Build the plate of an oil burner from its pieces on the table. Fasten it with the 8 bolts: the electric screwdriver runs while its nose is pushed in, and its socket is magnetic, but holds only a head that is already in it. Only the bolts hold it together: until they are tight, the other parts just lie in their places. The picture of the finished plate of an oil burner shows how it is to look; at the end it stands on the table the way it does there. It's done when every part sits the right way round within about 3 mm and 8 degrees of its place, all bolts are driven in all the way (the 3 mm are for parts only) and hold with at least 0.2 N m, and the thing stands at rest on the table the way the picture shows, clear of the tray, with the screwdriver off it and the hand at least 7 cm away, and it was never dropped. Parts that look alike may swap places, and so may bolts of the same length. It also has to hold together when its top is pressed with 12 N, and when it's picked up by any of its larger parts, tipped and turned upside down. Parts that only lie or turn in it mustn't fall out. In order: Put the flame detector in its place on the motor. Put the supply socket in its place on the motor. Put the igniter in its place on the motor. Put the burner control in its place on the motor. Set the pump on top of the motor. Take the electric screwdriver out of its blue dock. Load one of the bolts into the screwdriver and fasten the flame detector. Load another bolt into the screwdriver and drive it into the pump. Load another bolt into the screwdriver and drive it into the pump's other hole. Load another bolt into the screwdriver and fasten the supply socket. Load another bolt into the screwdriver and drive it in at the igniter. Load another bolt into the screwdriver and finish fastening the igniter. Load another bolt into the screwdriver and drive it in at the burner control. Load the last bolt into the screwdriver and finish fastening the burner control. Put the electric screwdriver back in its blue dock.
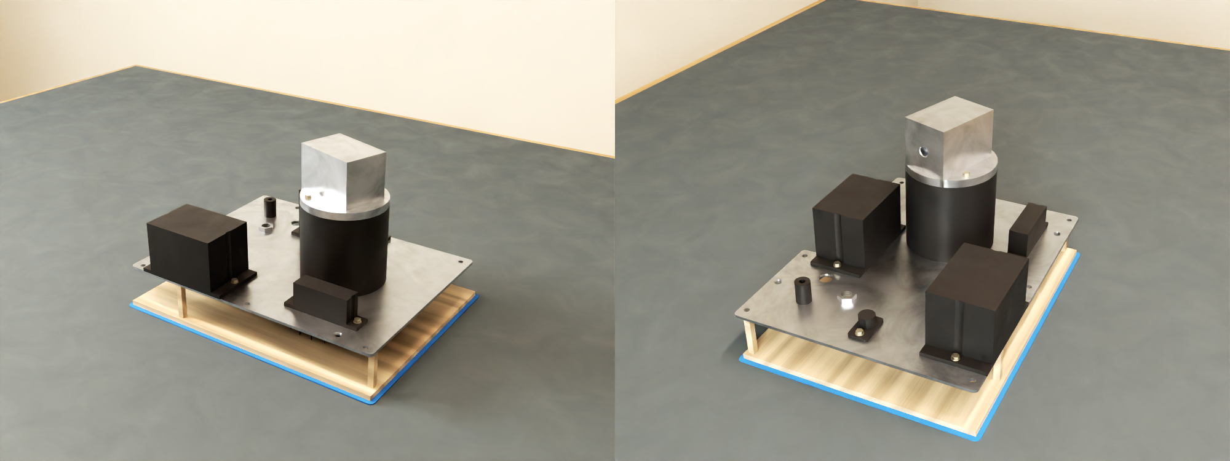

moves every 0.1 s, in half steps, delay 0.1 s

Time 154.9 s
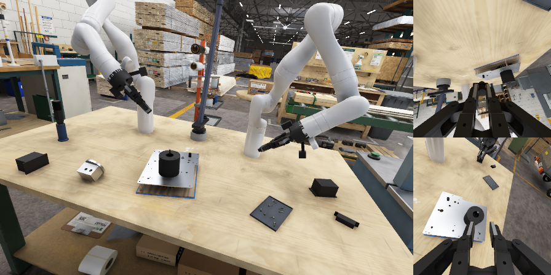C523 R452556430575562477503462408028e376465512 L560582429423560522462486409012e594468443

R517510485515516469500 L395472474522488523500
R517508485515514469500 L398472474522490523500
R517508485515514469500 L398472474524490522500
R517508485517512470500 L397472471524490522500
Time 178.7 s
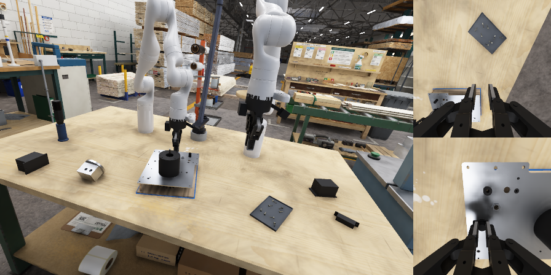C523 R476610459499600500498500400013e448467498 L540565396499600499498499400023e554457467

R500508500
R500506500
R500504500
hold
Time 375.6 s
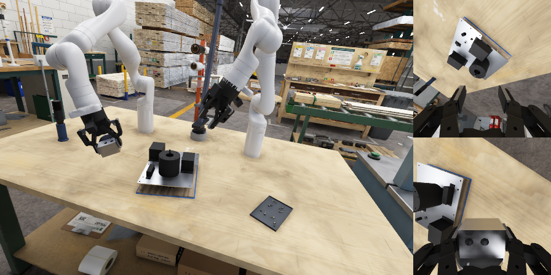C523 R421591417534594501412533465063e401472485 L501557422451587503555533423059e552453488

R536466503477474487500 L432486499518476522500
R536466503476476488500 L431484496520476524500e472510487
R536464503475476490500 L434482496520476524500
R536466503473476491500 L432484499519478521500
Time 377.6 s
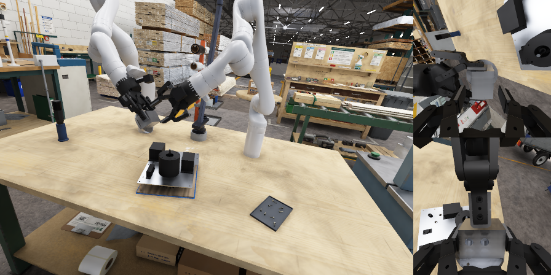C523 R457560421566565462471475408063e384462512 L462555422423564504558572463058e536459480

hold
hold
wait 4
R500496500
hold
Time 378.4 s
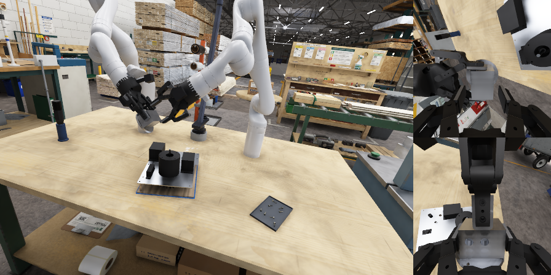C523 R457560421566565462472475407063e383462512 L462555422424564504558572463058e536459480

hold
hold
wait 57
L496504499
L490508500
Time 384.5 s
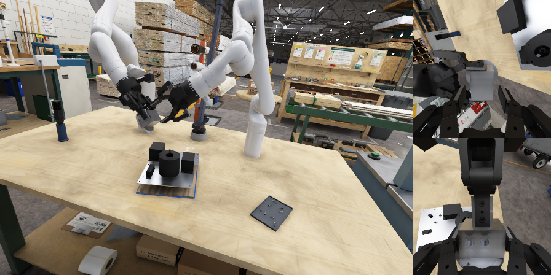C523 R457560421566565462472475407063e384462512 L462555421423564504558572463058e536459480

L482516503e477510497
L476520504
L473522504503500500500
L477520502
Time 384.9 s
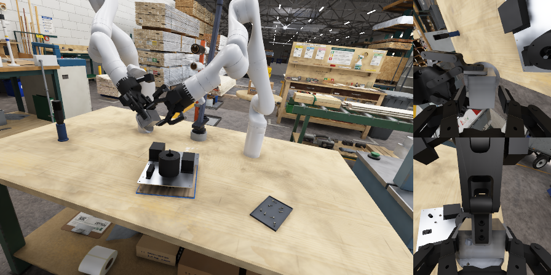C523 R457560421566565462472475407063e384462512 L457559422424564505559572463058e531461479

L482516503500500500500
L489508501
hold
hold
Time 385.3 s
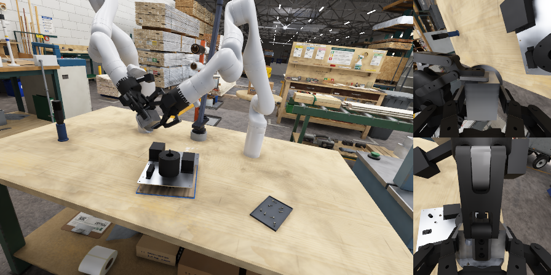C523 R457560421566565462472475407063e384462512 L454561422424565505559572463059e528463478

L500500500500500500460
L500500500500500500460
L500500500500500500460
hold
R500500500 L500500500500500500490
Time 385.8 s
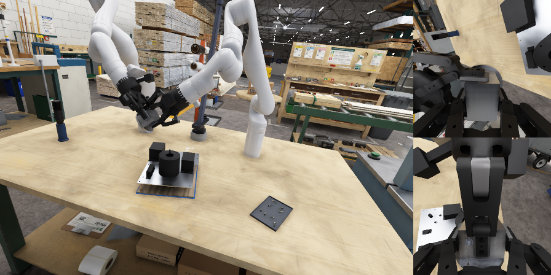C523 R457560421566565462472475407063e384462512 L454561422424564505559572463043e528463478

L500500500500500500490
L500500500500500500490
hold
hold
hold
R500498500
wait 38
R500500500498500499514
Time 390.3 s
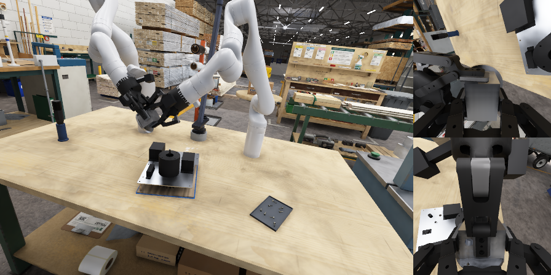C523 R457560420566565462472475407063e384462512 L454561422424565505559572463043e528463478

R500500500498500499510e504498501
L500498500
hold
hold
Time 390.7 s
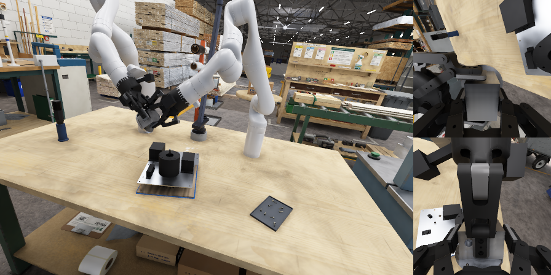C523 R457560420566564462472474408073e384462512 L454562422424565505559572463043e528463478

R500500500
R499498502
R491490505
R478482511500500503500
R462472518502500504500
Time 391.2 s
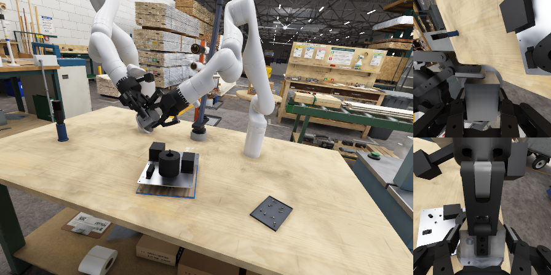C523 R456558421566564462472474408073e385460515 L454561422424565505559572463043e528463478

R449468525505500507500
R435474527510500516500 L502498501496504499500
R427484526515498525500 L503500500491508498500
R426492522519498531500 L504500501484514497500
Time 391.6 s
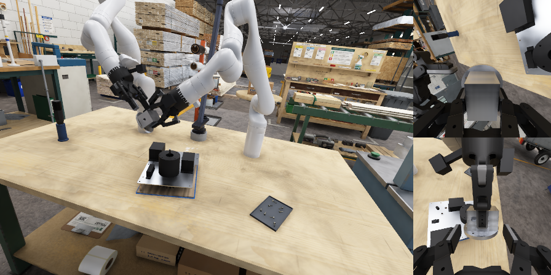C523 R444553427560572465474476407073e392455524 L454562422424565505558571460043e528463478

R427500521519500534500 L507500501478518495500
R428504519519500534500 L507500501475522493500
R429504517519500534500 L507500501473524491500
R431504516521500535500 L507502501473524491500
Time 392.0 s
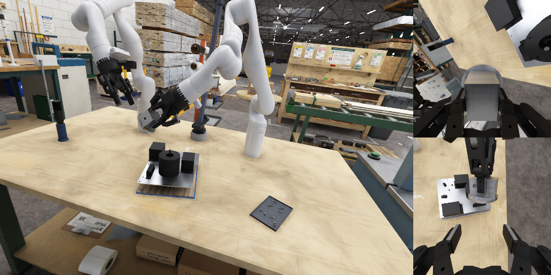C523 R428553431542588476478484404073e398454524 L456562423428569505554560441043e529462480

R432504517521500535500 L507502501473526491500
R432504517519500534500 L508502499473526491500
R436504515518500532500 L508500499475526493500
R443504513517500529500 L508500499475528493500e497500510
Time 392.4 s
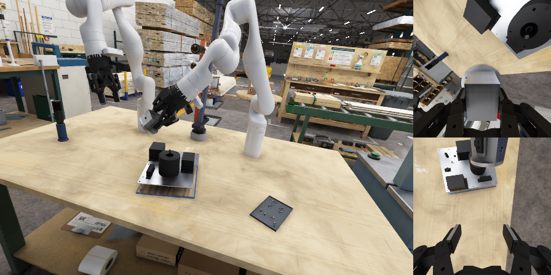C523 R413553435519597488481492402073e400455521 L458563423434575504544543421043e530461482

R452504512515500525500 L507502501476528491500
R461502510512500520500 L507504501476528491500
R470502509509500515500 L507502501476528491500
R481504505507498511500 L507498501478528492500
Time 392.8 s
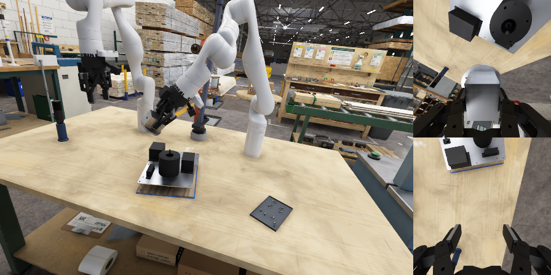C523 R403554438503600498481498402073e401456517 L460564423440580504527525407043e529461483

R490502502 L509500502479530491500
R497502500502500504500 L509502502479530491500
R497500500 L507502501479530491500
L507502501481530492500
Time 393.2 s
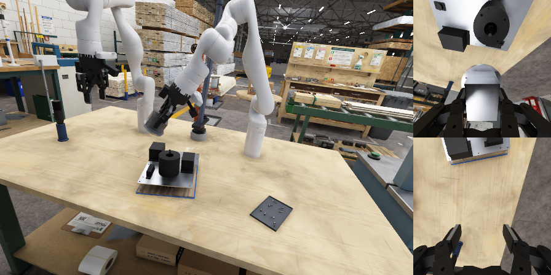C523 R401554438499600500482500402073e401456515 L461565423446584503506508401043e529461484

L508502499481532492500
L508500499481532492500
L509500502482532491500
L507500501483532492500
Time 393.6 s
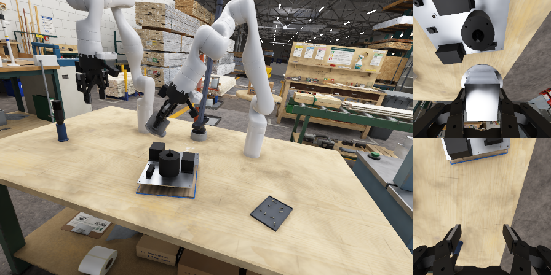C523 R401554438499600500482500402073e401456515 L463566423452588503482494402043e529461484

L507502501483532492500
L510502500483532492500
L509500502483532492500
L509500502485532490500e492504507
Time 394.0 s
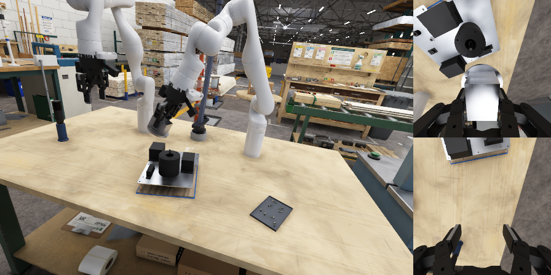C523 R401554438499600500482500402073e401456515 L465566423459591503458484411043e529461484

L509502502488534490500
L508500499486534492500
L508500499486534492500
L507500501488534490500
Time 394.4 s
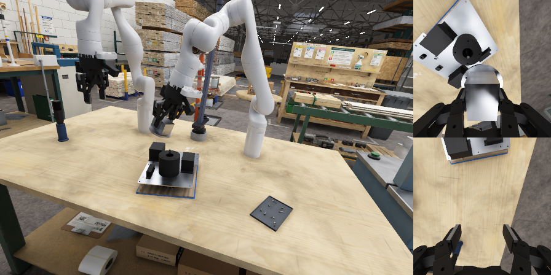C523 R401554438499600500482500402073e401456515 L467567423466594502436479427043e527462485

L507502501489534491500
L509502502489534491500
L508500499490534490500
L507500501490536490500
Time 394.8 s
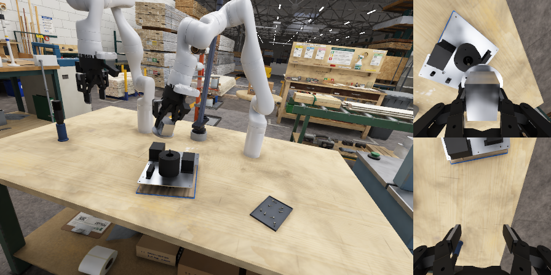C523 R401554438499600500482500402073e401456515 L469568423474596502417479448043e526463484

L510502500492536491500
L507500501492536491500
L507500501493536489500
L509502502493534489500
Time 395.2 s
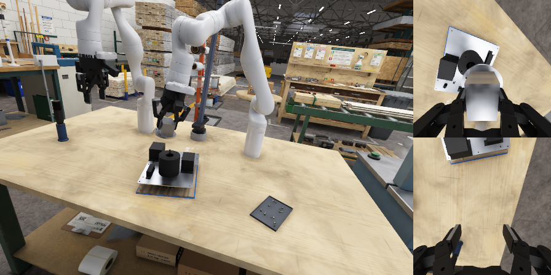C523 R401554438499600500482500402073e401456515 L470568423482598502405483474043e525464483

L510500500495534491500
L507500501495536491500
L508502499495536491500e488506498
L509506502498536490500
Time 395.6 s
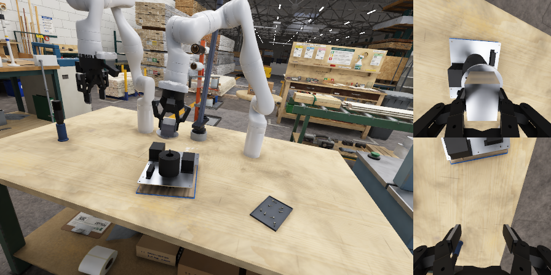C523 R401554438499600500482500402073e401456515 L472569423490599501401490501043e523465482

L507508501498536490500
L506512499498532490500
L507522501499526492500
L504532501499518494500
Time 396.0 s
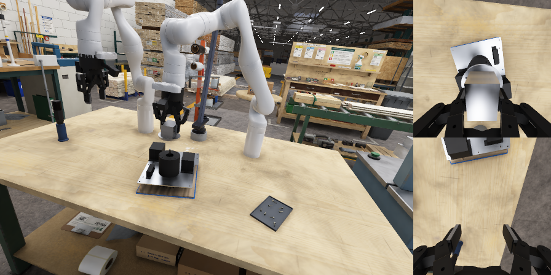C523 R401554438499600500482500402073e401456515 L473572423498600501404497526043e521466481

L503534500498510499500
L502528501500504500500
L500516500
L500506500
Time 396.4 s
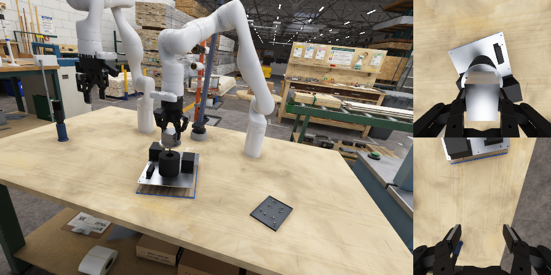C523 R401554438499600500482500402073e401456515 L474579423499600501406499533043e519468480

hold
hold
hold
hold
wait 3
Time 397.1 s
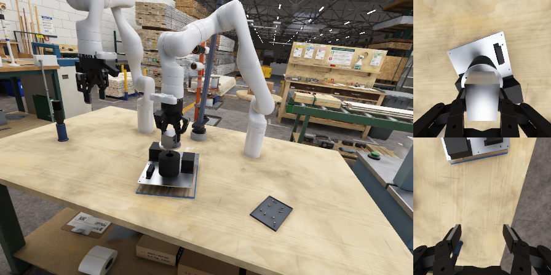C523 R401554438499600500482500402073e401456515 L474579423499600501406499533043e519468480

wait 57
L500498500
L500500500
L500502500
L498504499
L498504499
L500502500
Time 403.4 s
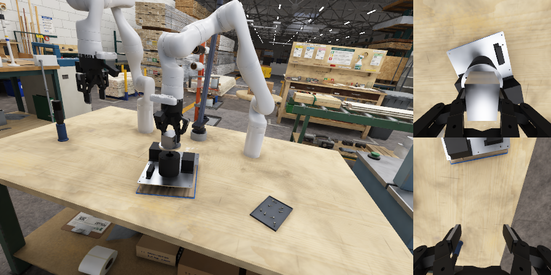C523 R401554438499600500482500402073e401456515 L474581423499600501406499533043e518468479

L502502501
L500502500
L500500500
L502500501
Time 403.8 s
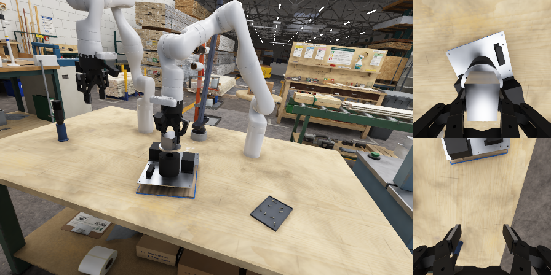C523 R401554438499600500482500402073e401456515 L474582423499600501406499533043e518469479

L500498503
L497498503
L497498500
L497498497
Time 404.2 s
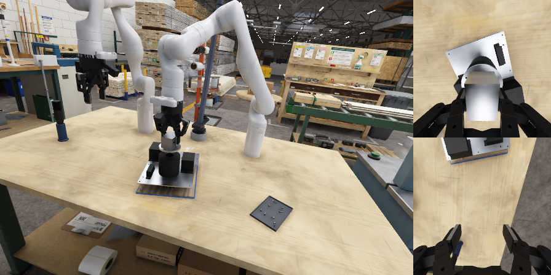C523 R401554438499600500482500402073e401456515 L474582423499600501406499533043e518469479

L498498496
L501498496
L504498498
L504498501
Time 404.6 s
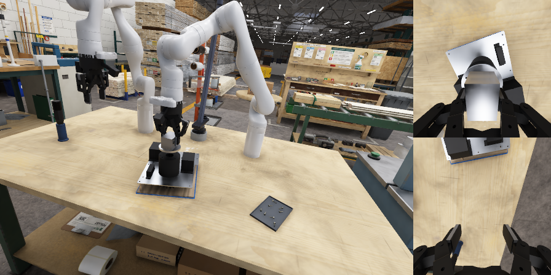C523 R401554438499600500482500402073e401456515 L474582423500600502406499533043e518469479

L502498501
L500498500
L498502499
L498506499
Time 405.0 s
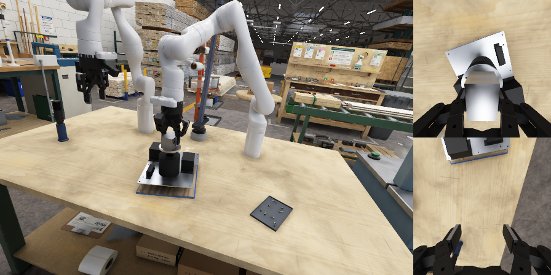C523 R401554438499600500482500402073e401456515 L474582423499600501406499533043e518469479

L498508499
L498508499
L500508500
L500506500
